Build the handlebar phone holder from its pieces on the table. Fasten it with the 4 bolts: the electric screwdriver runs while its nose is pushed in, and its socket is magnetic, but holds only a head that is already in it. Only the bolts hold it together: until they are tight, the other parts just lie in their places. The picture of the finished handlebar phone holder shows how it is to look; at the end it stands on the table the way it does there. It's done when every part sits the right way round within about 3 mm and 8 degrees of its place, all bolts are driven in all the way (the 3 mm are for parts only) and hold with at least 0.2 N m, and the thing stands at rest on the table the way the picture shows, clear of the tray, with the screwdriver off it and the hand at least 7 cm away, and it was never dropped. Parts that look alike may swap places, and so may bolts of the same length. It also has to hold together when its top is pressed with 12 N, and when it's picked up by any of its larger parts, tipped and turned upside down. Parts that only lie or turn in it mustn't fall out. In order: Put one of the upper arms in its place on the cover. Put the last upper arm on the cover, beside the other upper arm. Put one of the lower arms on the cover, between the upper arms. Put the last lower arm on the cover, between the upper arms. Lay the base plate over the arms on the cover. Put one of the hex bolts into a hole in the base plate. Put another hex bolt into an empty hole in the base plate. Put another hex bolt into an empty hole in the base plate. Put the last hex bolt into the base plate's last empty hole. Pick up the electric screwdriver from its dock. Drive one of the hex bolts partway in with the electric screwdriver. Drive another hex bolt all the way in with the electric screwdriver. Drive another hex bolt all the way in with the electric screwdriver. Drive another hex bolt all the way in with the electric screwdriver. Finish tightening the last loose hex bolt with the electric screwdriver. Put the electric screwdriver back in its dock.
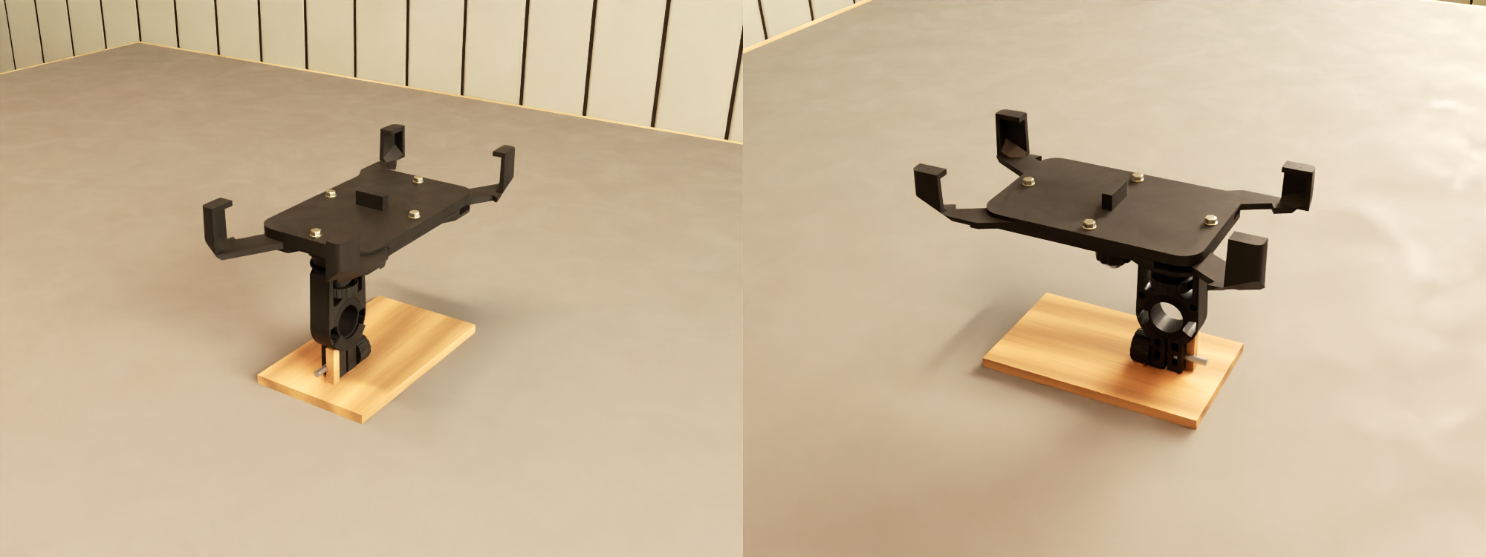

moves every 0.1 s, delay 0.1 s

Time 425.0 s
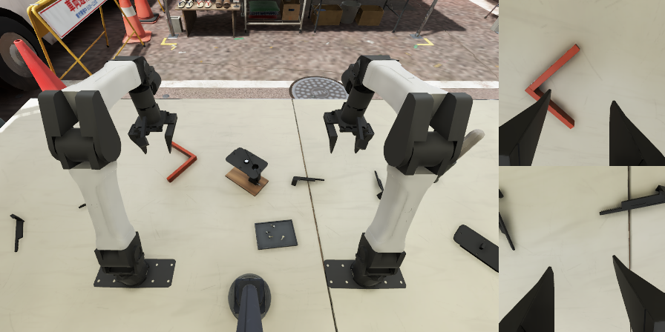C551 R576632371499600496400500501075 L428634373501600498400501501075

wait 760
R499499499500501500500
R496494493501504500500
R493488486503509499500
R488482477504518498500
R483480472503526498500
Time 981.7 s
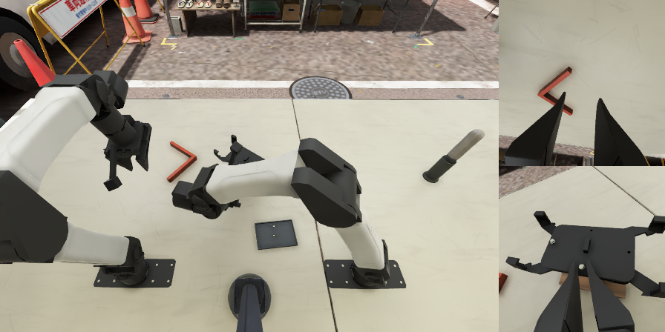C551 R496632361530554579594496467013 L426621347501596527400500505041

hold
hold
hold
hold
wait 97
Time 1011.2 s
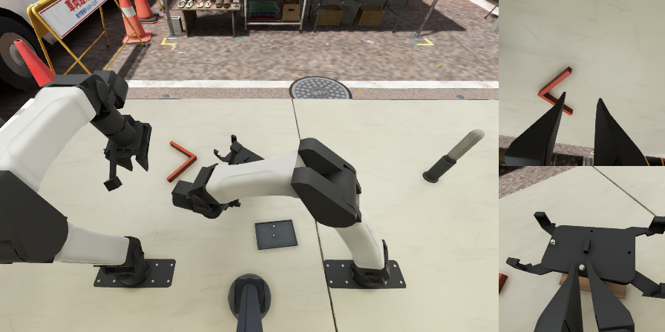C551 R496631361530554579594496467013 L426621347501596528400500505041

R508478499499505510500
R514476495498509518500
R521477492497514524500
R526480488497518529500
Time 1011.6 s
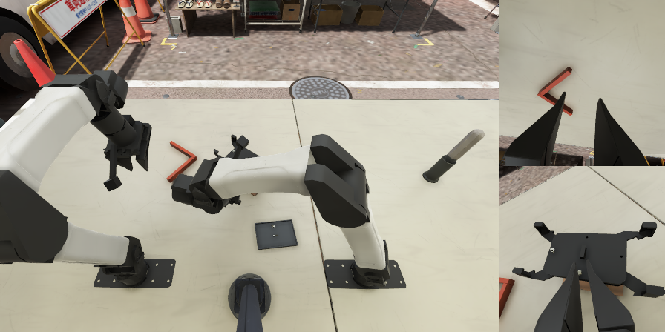C551 R499626360529558576592505461013 L426621347501596528400500505041

R527484486496519530505
R526489484495520530500
R524493483495521530497
R522497481494521530500
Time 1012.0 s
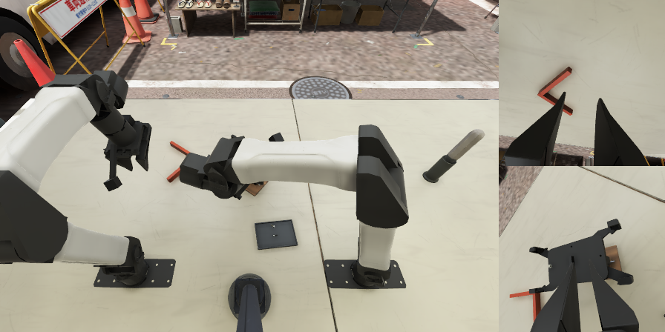C551 R509619355521571567572535440018 L426621347501596528400500505041

R520501479493522530500
R517506478493522530500
R515512478492522529500
R513519476491523528500
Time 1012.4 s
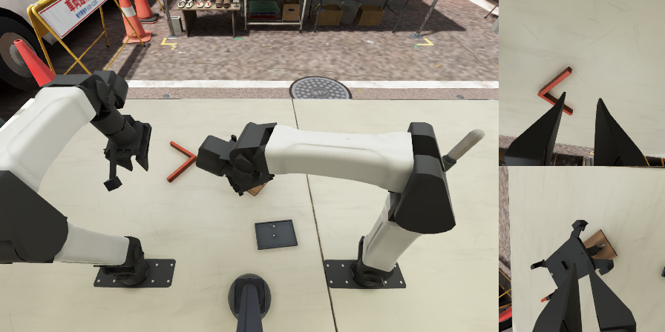C551 R517620347507583555529551419015 L426621347501596528400500505041

R511524475491523527500
R507530473490523527500
R505533473489523527500
R502537472487523526500
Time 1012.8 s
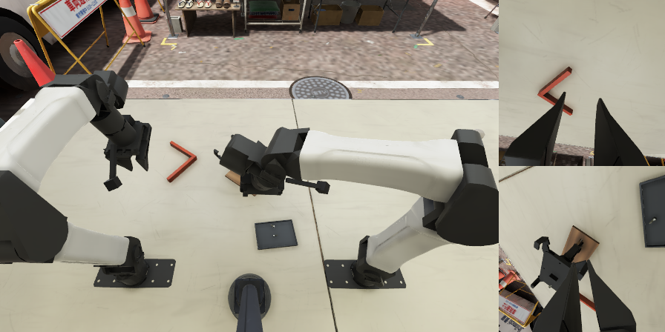C551 R521630337491589544486543411015 L426621347501596528400500505041

R500539471486523525500
R499540471485523524500
R499538472486522523500
R499531478488517518500
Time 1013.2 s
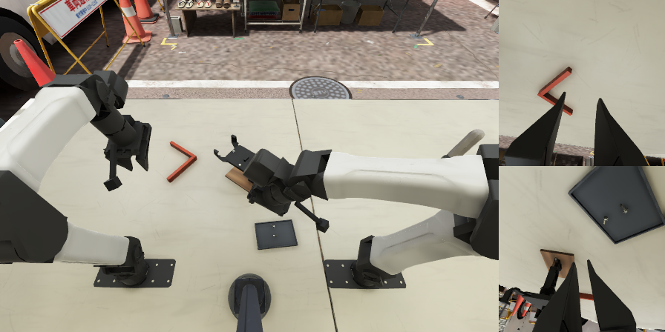C551 R521643328475591534453519414015 L426621347501596528400500505041

R499524486492512512500
R500517494495507506500
R502512498
R502507500
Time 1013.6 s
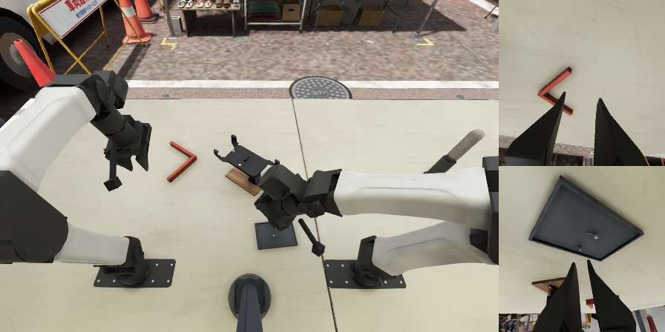C551 R520653321465589528437499423015 L426621347501596528400500505041

R502505500500501500500
hold
hold
hold
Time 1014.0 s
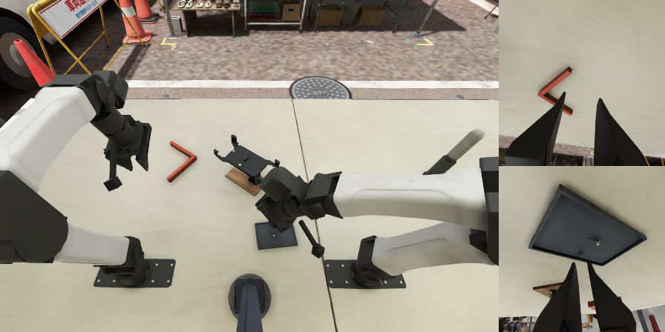C551 R521655321464589528436499423015 L426621347501596528400500505041

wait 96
R500502500
R499504499500500499500
R499506499
R500509499
R500509499501500500500
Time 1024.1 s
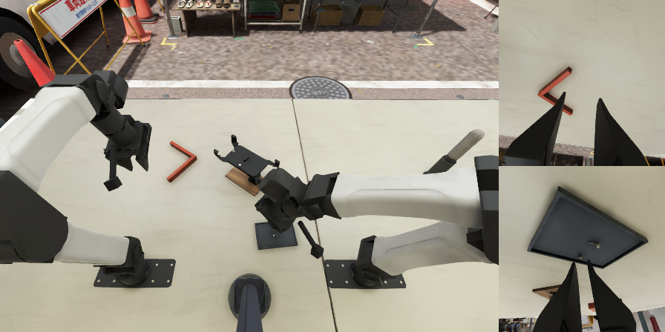C551 R521656321465589528436499423015 L426621347501596528400500505041

R500508499
R501506499
R501505500
R501504500
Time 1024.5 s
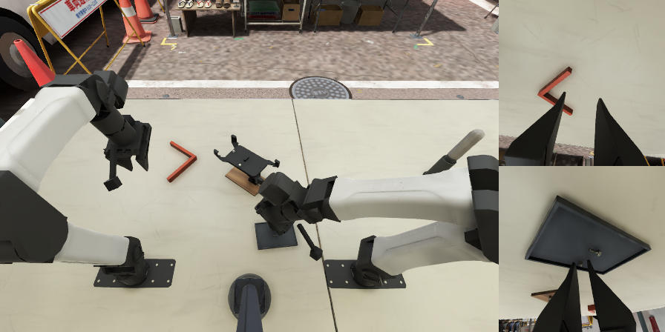C551 R521658321465589529436500423015 L426621347501596528400500505041

hold
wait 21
R502504499499500499485
hold
hold
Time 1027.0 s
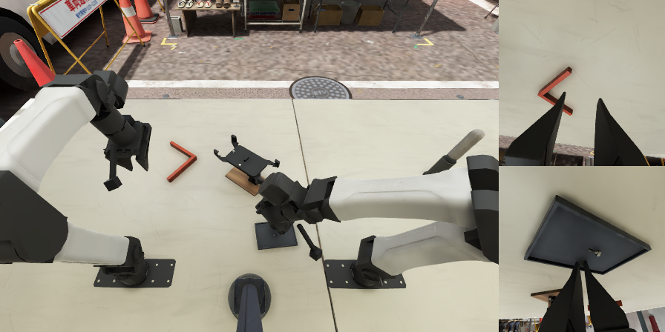C551 R520658321464589529436500423006 L426621347501596528400500505041

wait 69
R501499500499501500500
R499492501499502501500
R496481502496505501500
R491469505492510502500
R487460508487517504500
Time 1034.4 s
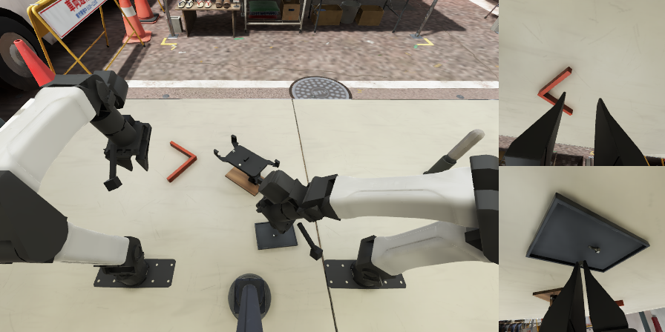C551 R520654321466590527433497426006 L426621347501596528400500505041

R484455510483523505500
R483454511480527505500
R482456513478528505500
R482459515478529504500
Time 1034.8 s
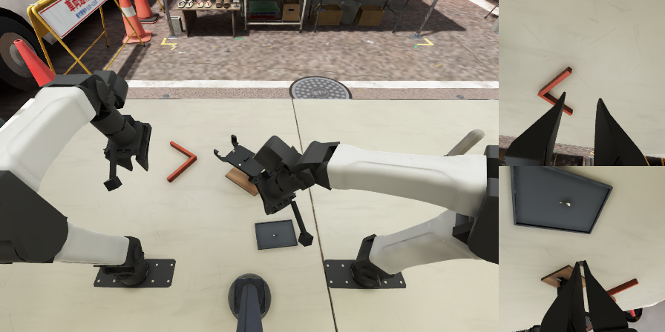C551 R514638325466593517415478452006 L426621347501596528400500505041

R482463518478529504500
R483468520479529504500
R485472521479529504500
R486477523479529504500
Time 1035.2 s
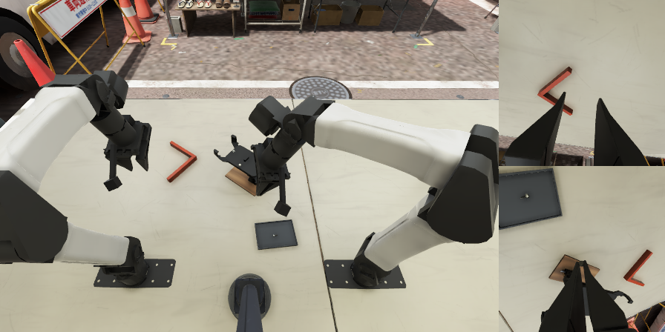C551 R508625331466594505406466489006 L426621347501596528400500505041

R486481527478529503500
R488487531478529503500
R491492533478529503500
R494497534478529503500
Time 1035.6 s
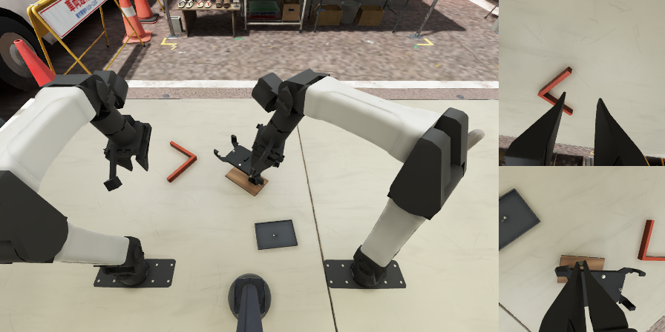C551 R503618342461591491414467539006 L426621347501596528400500505041

R495502534478529503500
R496508537478529502500
R499512540478529502500
R503515542479527503500
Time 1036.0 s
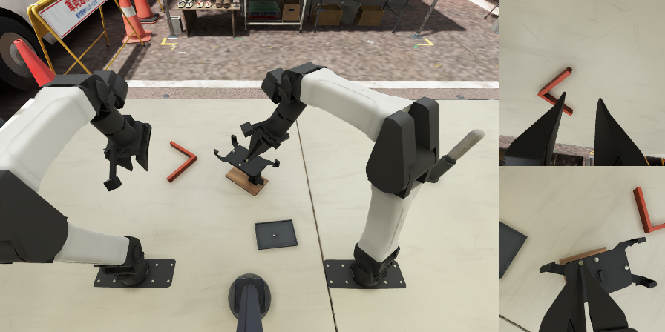C551 R501619355453586482437481576006 L426621347501596528400500505041

R506518539479526503500
R506518532482521502500
R505517523487516501500
R504514515493509501500
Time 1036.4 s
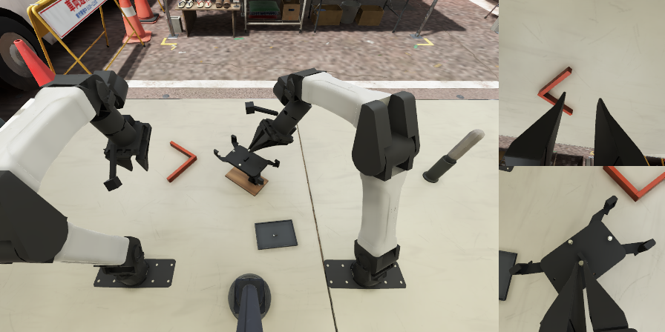C551 R503626368444580477464502593006 L426621347501596528400500505041

R504511507
R503510503
R502509501
R501506500499501501500
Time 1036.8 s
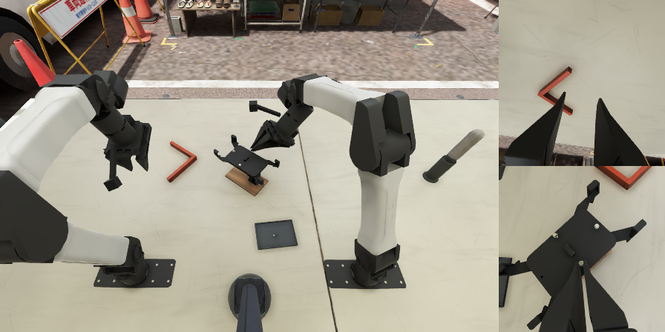C551 R504629371443579477469505595006 L426621347501596528400500505041

hold
R500502500
hold
hold
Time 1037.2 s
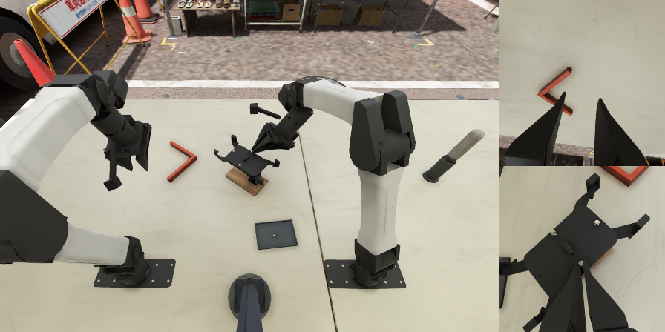C551 R504630371442578477469505595006 L426621347501596528400500505041

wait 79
R499500501
R498503500500500500500
R499505500
R501505500499500500500
R501505500
hold
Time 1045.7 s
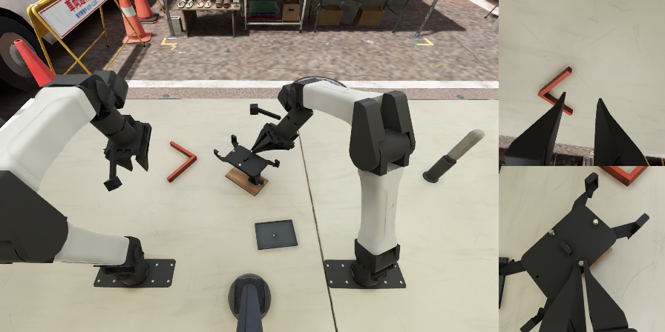C551 R504631371442578477470505595006 L426621347501596528400500505041

R499503498
hold
hold
hold
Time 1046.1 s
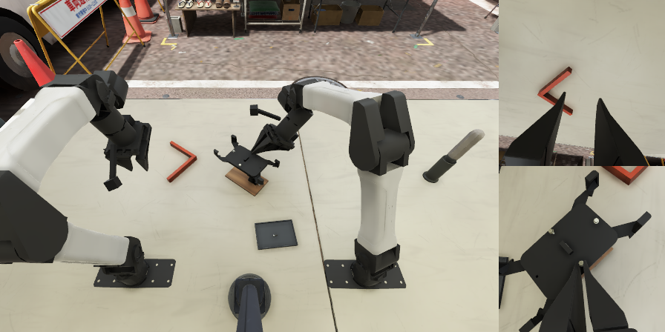C551 R504632371442578477469505595006 L426621347501596528400500505041

hold
hold
hold
hold
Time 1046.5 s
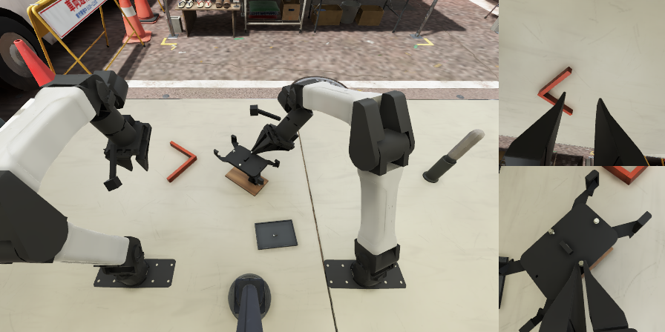C551 R504632371442578477469505595006 L426621347501596528400500505041

hold
hold
hold
hold
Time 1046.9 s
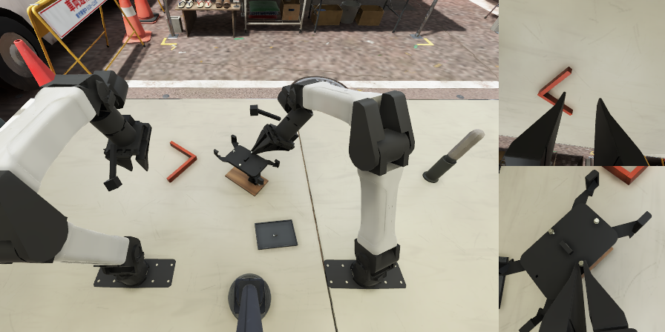C551 R504632371442578477469505595006 L426621347501596528400500505041

hold
hold
hold
hold
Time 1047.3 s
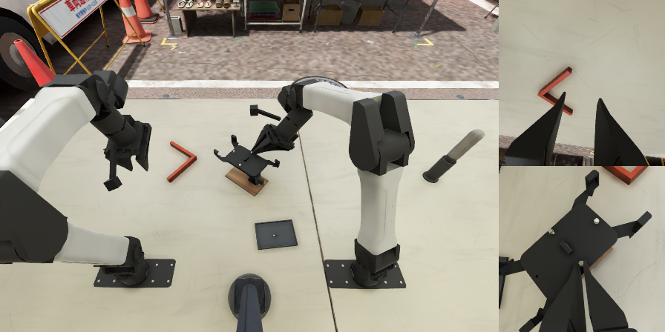C551 R504632371442578477469505595006 L426621347501596528400500505041

hold
hold
hold
hold
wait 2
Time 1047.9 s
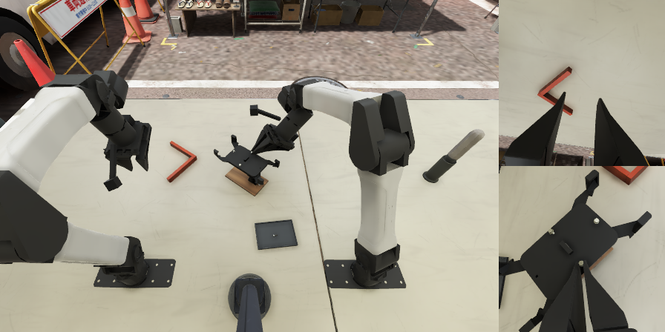C551 R504632371442578477469505595006 L426621347501596528400500505041

hold
hold
hold
hold
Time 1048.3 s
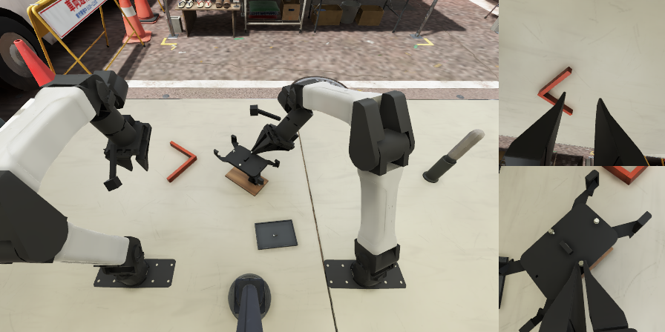C551 R504632371442578477469505595006 L426621347501596528400500505041

hold
hold
hold
hold
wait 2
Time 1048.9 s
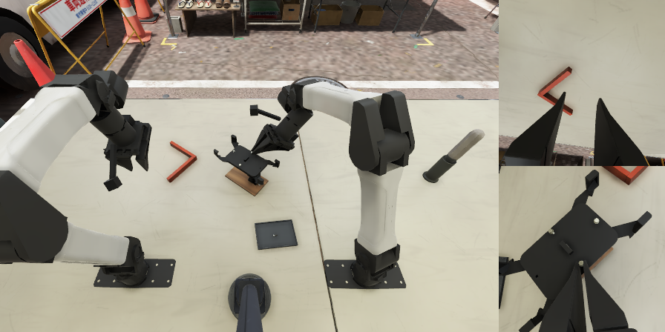C551 R504632371442578477469505595006 L426621347501596528400500505041

hold
hold
hold
hold
hold
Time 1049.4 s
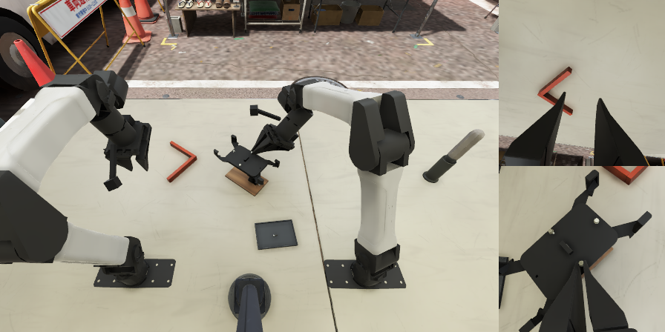C551 R504632371442578477469505595006 L426621347501596528400500505041

hold
hold
hold
hold
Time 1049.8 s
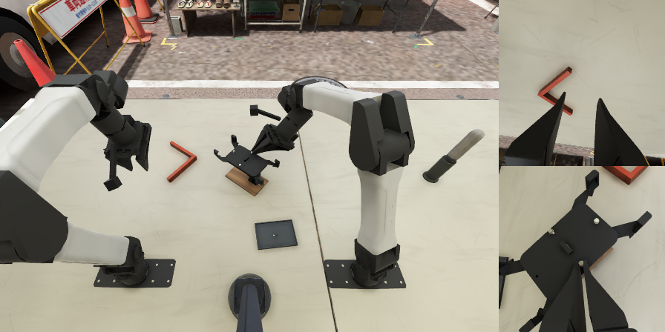C551 R504632371442578477469505595006 L426621347501596528400500505041

hold
hold
hold
hold
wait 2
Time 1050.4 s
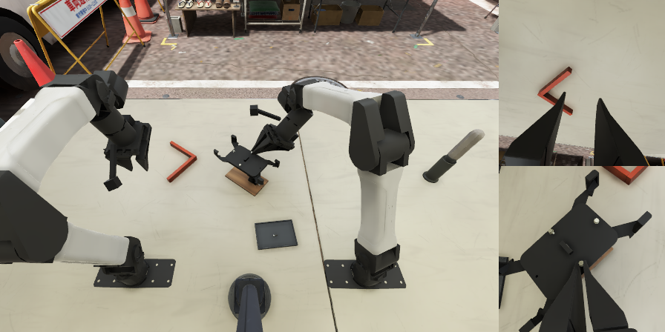C551 R504632371442578477469506595006 L426621347501596528400500505041

hold
hold
hold
hold
hold
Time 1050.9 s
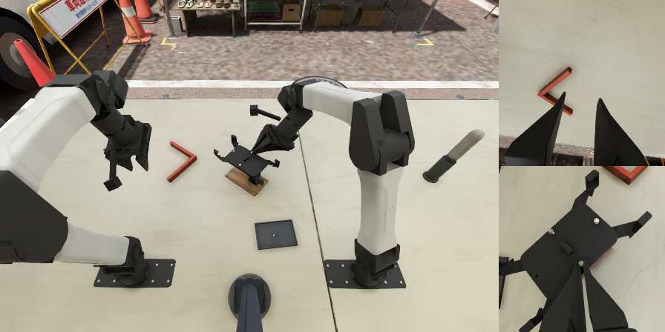C551 R504632371442578477469506595006 L426621347501596528400500505041

hold
hold
hold
hold
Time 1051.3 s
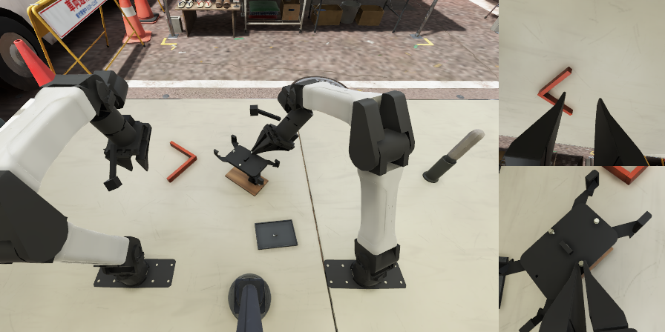C551 R504632371442578477469506595006 L426621347501596528400500505041

hold
hold
hold
hold
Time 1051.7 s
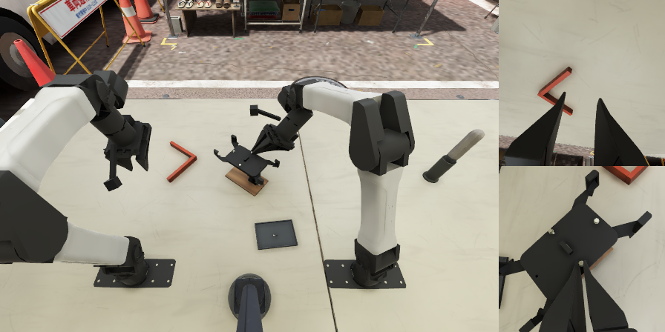C551 R504632371442578477469506595006 L426621347501596528400500505041

hold
hold
hold
R500501500500500500514
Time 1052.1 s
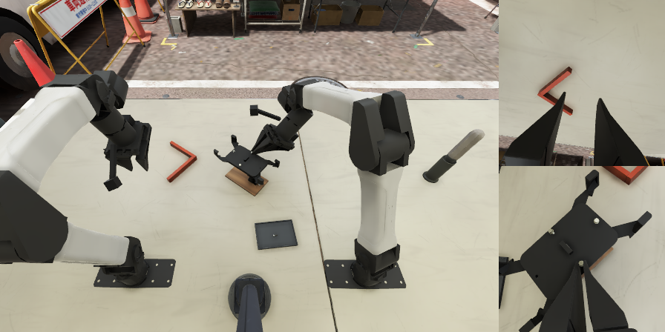C551 R504632371442578477469506595006 L426621347501596528400500505041

R500501500500500500507
hold
hold
hold
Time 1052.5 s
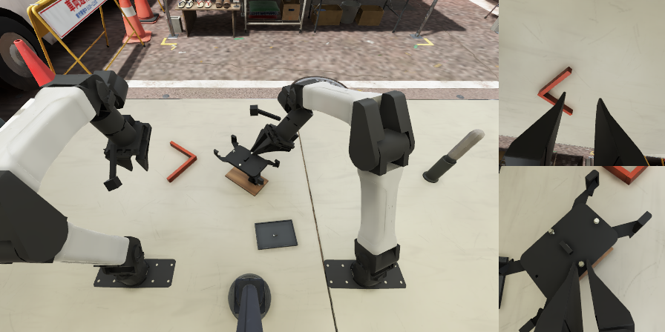C551 R504632371442578477469505595013 L426621347501596528400500505041

hold
hold
hold
hold
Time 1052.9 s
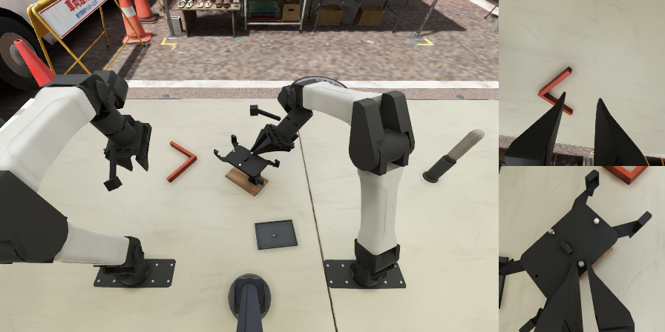C551 R504632371442578477469505595013 L426621347501596528400500505041

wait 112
R500498500
R501494500
R499486497501498500500
R497477494503495499500
R495468488508490499500
R492462477513483500500
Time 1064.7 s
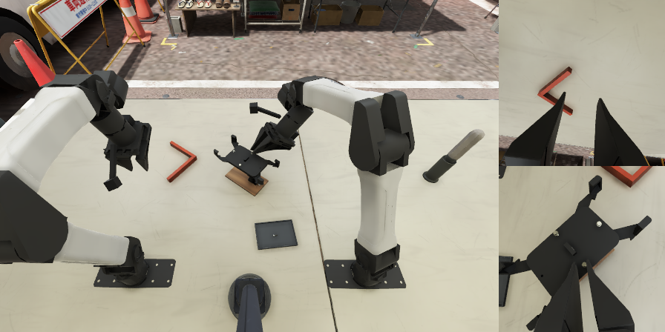C551 R504627369444579476466505594013 L426621347501596528400500505041

R491464467518476500500
R494471461521473500505
R496480460522471500500
R497486461521469500497
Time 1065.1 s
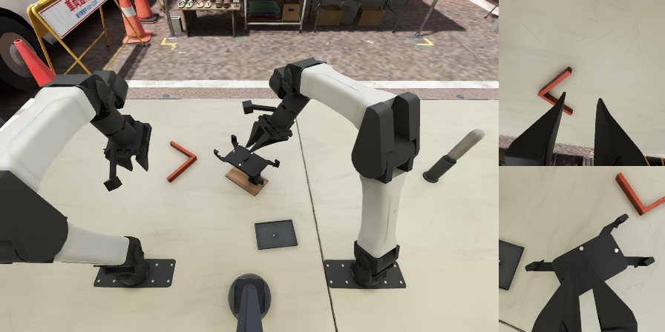C551 R501616359450584478443488581018 L426621347501596528400500505041

R499491461520468499500
R503495462519468498500
R507497463518467498500
R509499465517467497500
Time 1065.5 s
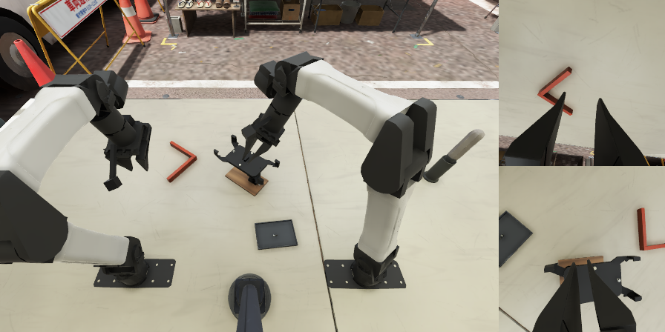C551 R500613345459589483416470546015 L426621347501596528400500505041

R511502466516466497500
R512506468515466496500
R514509471513466495500
R514510475512465494500
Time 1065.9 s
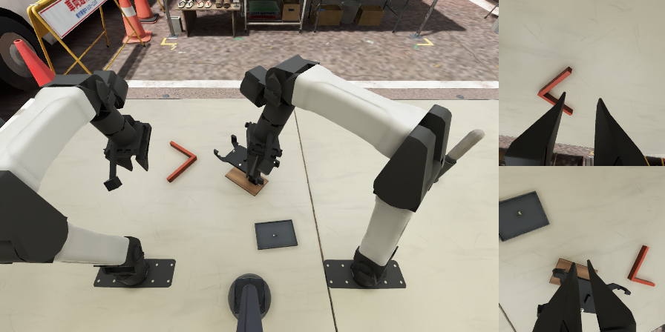C551 R504614331470595487405469492015 L426621347501596528400500505041

R515510477511465494500
R516512479511464494500
R517514481510464493500
R517516484508465492500
